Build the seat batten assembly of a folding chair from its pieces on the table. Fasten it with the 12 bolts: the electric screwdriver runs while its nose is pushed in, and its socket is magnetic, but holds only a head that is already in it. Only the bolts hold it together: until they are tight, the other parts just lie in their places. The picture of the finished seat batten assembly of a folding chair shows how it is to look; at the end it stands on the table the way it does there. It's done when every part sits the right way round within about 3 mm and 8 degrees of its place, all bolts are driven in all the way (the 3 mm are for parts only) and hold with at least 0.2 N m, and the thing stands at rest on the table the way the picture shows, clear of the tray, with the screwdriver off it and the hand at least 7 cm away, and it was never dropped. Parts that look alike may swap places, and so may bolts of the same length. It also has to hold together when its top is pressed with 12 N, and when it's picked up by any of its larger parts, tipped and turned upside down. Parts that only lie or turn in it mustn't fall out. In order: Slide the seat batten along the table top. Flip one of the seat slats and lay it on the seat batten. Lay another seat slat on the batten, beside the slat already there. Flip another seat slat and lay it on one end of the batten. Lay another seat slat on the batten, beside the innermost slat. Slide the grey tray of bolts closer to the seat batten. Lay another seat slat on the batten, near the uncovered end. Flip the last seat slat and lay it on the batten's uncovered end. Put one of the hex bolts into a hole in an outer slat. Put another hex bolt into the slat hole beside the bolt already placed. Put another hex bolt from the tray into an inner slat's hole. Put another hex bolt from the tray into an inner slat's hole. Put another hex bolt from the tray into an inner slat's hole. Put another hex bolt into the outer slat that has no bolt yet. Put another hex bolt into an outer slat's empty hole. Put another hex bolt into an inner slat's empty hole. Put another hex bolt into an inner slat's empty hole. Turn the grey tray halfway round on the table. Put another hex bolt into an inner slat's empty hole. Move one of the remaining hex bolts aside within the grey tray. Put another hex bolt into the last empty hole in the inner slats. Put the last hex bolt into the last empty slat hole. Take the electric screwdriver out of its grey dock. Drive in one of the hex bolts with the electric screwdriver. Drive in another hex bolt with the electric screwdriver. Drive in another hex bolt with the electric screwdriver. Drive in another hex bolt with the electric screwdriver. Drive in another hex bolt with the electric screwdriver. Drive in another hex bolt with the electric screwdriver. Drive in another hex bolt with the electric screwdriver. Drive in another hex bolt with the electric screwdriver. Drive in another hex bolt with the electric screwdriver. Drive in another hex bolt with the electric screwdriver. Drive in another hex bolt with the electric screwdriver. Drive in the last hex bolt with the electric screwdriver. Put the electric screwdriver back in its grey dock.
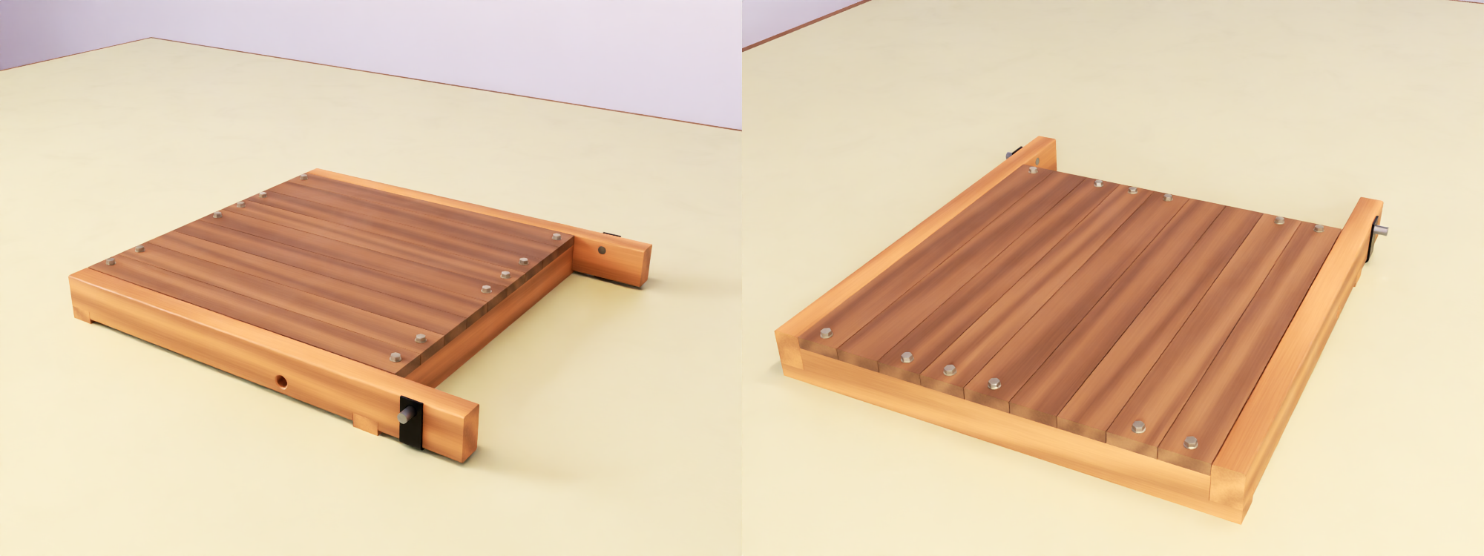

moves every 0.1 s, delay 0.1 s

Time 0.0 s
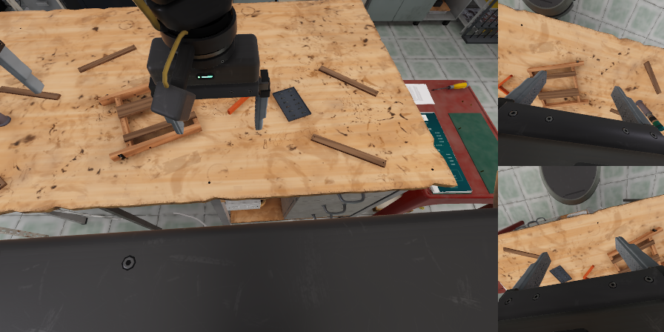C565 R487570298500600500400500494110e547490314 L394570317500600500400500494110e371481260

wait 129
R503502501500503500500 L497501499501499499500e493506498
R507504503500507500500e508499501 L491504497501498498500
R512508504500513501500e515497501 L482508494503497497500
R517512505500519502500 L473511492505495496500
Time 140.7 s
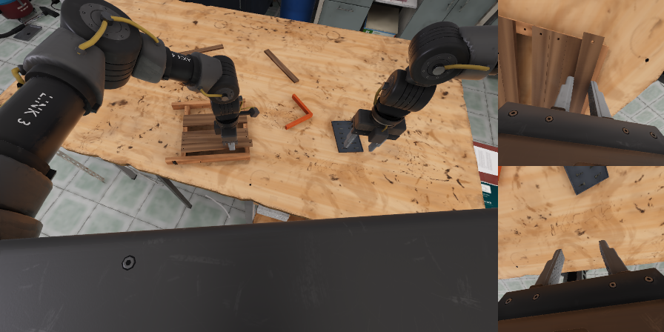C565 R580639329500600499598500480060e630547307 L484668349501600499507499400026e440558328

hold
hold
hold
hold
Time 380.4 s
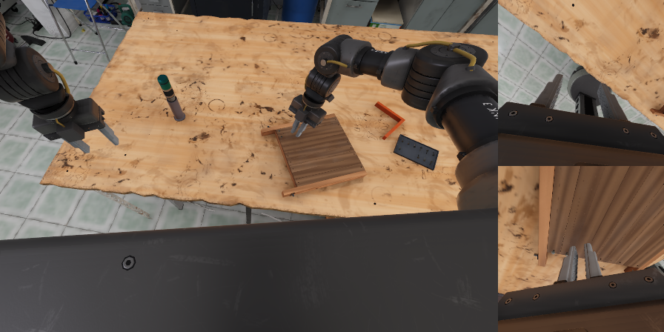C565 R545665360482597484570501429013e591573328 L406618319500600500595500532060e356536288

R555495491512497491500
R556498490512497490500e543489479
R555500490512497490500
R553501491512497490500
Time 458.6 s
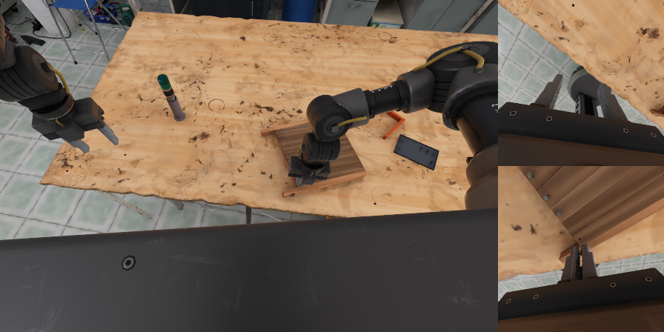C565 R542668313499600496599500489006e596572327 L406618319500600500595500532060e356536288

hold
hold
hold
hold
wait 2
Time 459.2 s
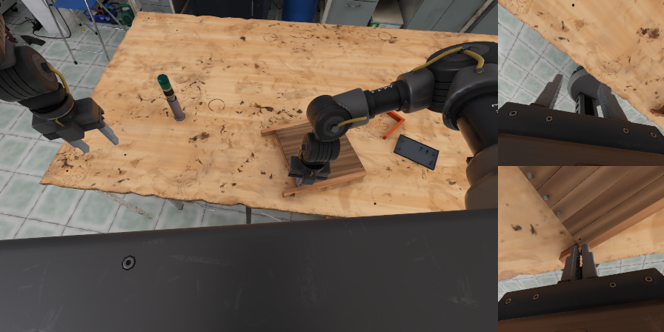C565 R542668313499600496599500489006e596572326 L406618319500600500595500532060e357536288

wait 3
R500501500
R500502502
R500503504
R501503505
R501503505
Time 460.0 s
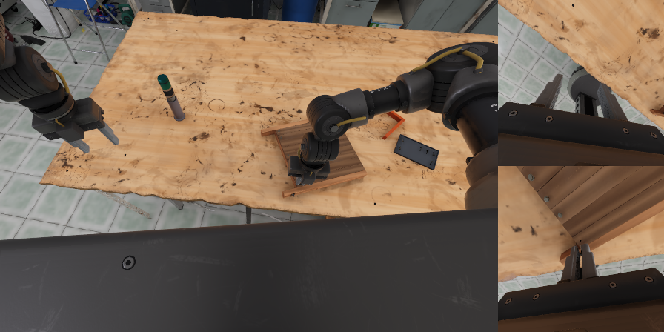C565 R542668313499600496599500489006e596573326 L406618319500600500595500532060e357536288

R501503505500500501500
R500503504
R500503504
R501503504
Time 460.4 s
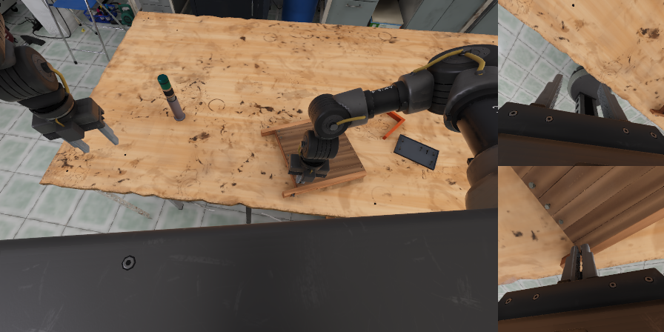C565 R542670316498600496599501489006e597573326 L406618319500600500595500532060e356536288

R501504502
R500505501
R500500500
hold
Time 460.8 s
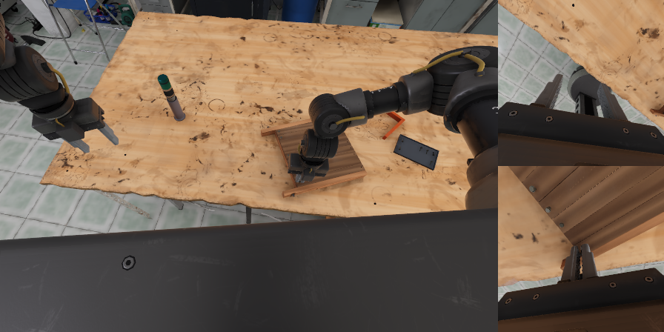C565 R542671317499600496599501489006e597574326 L406618320500600500595500532060e357536289

hold
hold
hold
hold
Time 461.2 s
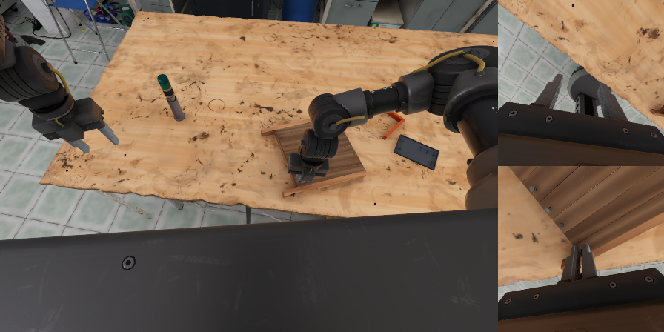C565 R542670316498600496599501489006e597574326 L406618319500600500595500532060e357536288

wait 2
R500501500
R500501499
R500502498
hold
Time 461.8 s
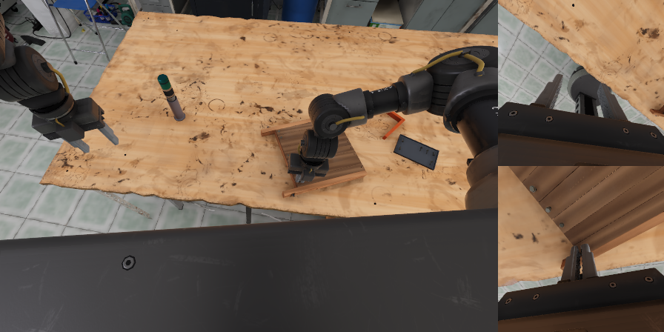C565 R542671316498600497599501489006e597574326 L406618319500600500595500532060e357536288

R500502497
hold
R500502496
R500502496497500500500
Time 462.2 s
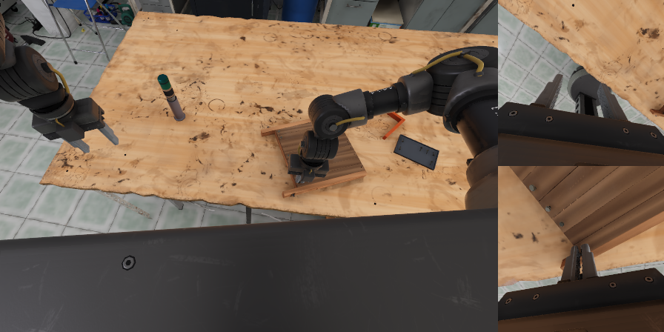C565 R542670316498600497599501489006e597574326 L406618319500600500595500532060e357536288

R500502497493500501500
R500503499487500502500
R501503500483500502500
R501504501481500502500
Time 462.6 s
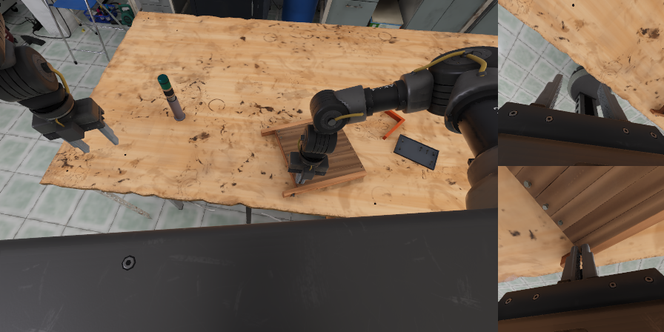C565 R542671315496598481599501489006e598574326 L406618319500600500595500532060e357536289

R501504502481500502500
R501502502487500501500
hold
hold
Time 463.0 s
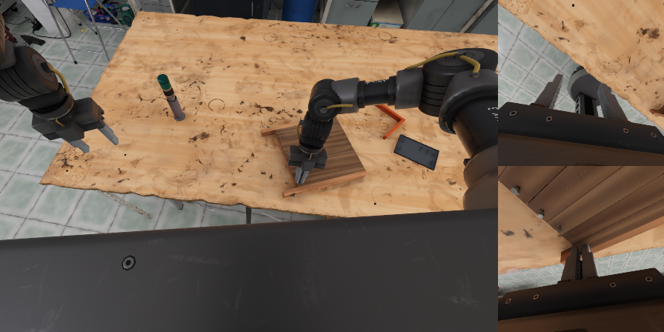C565 R542672316494592462599502488006e595575326 L406618319500600500595500532060e357535288

hold
R501500501500500500500
hold
hold
